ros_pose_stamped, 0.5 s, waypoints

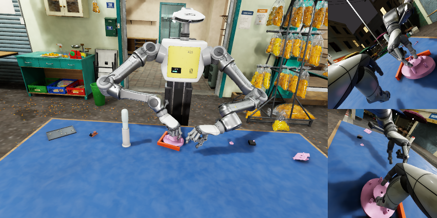R 499 -49 38, -15 13 -98, 65 76 0, 21, tips 15 27 134, 16 79 135, 7 48 69, -11 45 62. L 605 43 65, 12 -48 -87, -21 84 -50, 32, tips 13 -18 134, 16 -84 135, 7 -47 80, -11 -43 71. Base. Camera 1386 -119 628, -90 0 -43, -2 100 5
right_pose: {position: {x: 0.4993, y: -0.0488, z: 0.0382}, orientation: {x: -0.346, y: -0.933, z: -0.035, w: 0.092}}
right_gripper: {position: 0.0208}
right_thumb: {thumb_x: 0.0147, thumb_y: 0.0266, thumb_z: 0.1337}
right_index: {index_x: 0.0164, index_y: 0.0792, index_z: 0.1353}
right_middle: {middle_x: 0.0066, middle_y: 0.0480, middle_z: 0.0695}
right_ring: {ring_x: -0.0106, ring_y: 0.0455, ring_z: 0.0622}
left_pose: {position: {x: 0.6045, y: 0.0429, z: 0.0654}, orientation: {x: -0.119, y: 0.959, z: -0.256, w: 0.031}}
left_gripper: {position: 0.0319}
left_thumb: {thumb_x: 0.0132, thumb_y: -0.0176, thumb_z: 0.1340}
left_index: {index_x: 0.0163, index_y: -0.0841, index_z: 0.1353}
left_middle: {middle_x: 0.0067, middle_y: -0.0472, middle_z: 0.0802}
left_ring: {ring_x: -0.0110, ring_y: -0.0431, ring_z: 0.0715}
base: {forward: 0.0000, left: 0.0000, turn_left: 0.000}

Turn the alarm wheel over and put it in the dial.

right_pose: {position: {x: 0.4995, y: -0.0492, z: 0.0346}, orientation: {x: -0.346, y: -0.934, z: -0.033, w: 0.086}}
right_gripper: {position: 0.0061}
right_thumb: {thumb_x: 0.0144, thumb_y: 0.0304, thumb_z: 0.1327}
right_index: {index_x: 0.0173, index_y: 0.0755, index_z: 0.1341}
right_middle: {middle_x: 0.0066, middle_y: 0.0480, middle_z: 0.0694}
right_ring: {ring_x: -0.0106, ring_y: 0.0449, ring_z: 0.0625}
left_pose: {position: {x: 0.6045, y: 0.0428, z: 0.0654}, orientation: {x: -0.119, y: 0.959, z: -0.256, w: 0.031}}
left_gripper: {position: 0.0317}
left_thumb: {thumb_x: 0.0130, thumb_y: -0.0183, thumb_z: 0.1339}
left_index: {index_x: 0.0160, index_y: -0.0842, index_z: 0.1353}
left_middle: {middle_x: 0.0067, middle_y: -0.0472, middle_z: 0.0795}
left_ring: {ring_x: -0.0110, ring_y: -0.0430, ring_z: 0.0716}
base: {forward: 0.0000, left: -0.0001, turn_left: 0.000}
